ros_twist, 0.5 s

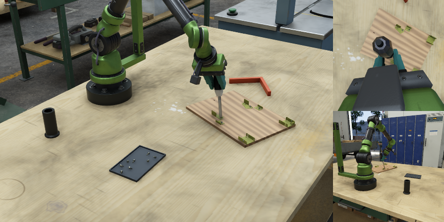R 418 77 887, 3 50 -86, 96 23 17, 28. Camera 1063 -1059 1503, -53 70 -48, 80 59 -2

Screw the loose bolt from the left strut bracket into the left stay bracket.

twist: {linear: {x: -0.017, y: 0.061, z: -0.021}, angular: {x: -0.54, y: -0.19, z: -0.08}}
gripper: {position: 0.000}
